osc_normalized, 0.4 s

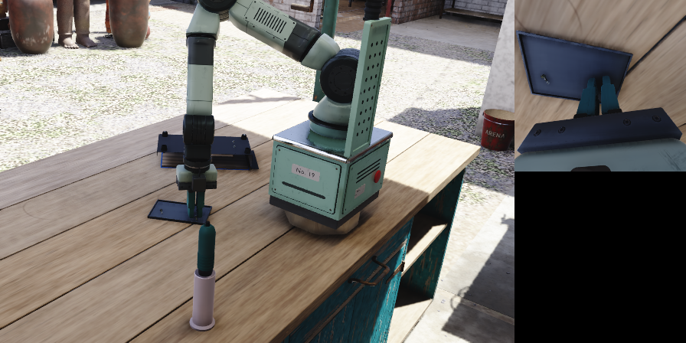R 243 230 775, 0 0 -100, -64 -77 0, 11. Camera -594 1245 1478, 50 -77 -40, -82 -57 8

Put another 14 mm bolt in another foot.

[-0.003, 0.004, 0.027, 0.000, 0.000, 0.000, 1.00]
